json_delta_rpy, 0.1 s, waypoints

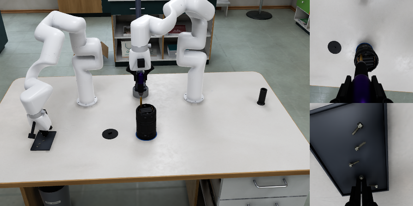R 386 -512 30, -23 7 -97, -27 -96 0, 2. L 370 -4 332, 0 0 -100, -9 100 0, 35. Camera 1772 -24 1119, -83 5 -56, 6 100 0

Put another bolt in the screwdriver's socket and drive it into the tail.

{"right": {"position": {"x": 0.1, "y": 0.3, "z": -1.3}, "rotation": {"roll": 0.1, "pitch": 0.3, "yaw": -0.4}, "grip": 0.00}, "left": {"position": {"x": 0.0, "y": 0.0, "z": -4.0}, "rotation": {"roll": 0.1, "pitch": -0.1, "yaw": 0.2}, "grip": 0.00}}
